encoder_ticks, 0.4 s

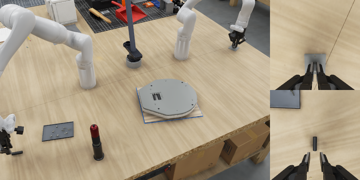R joints -52 49 6 79 -5 53 136, 381 -793 818, -1 1 -100, 98 -22 -1, 26. L joints -97 42 -26 114 33 33 117, 139 724 789, 0 -1 -100, -94 -35 1, 7. Camera 1199 -571 1741, -67 32 -67, 44 90 0
1453,2609,2111,2944,1993,2649,3598,26,945,2522,1749,3342,2427,2418,3379,7

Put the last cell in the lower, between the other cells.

1452,2613,2109,2955,1992,2629,3597,26,945,2522,1749,3342,2427,2418,3379,0
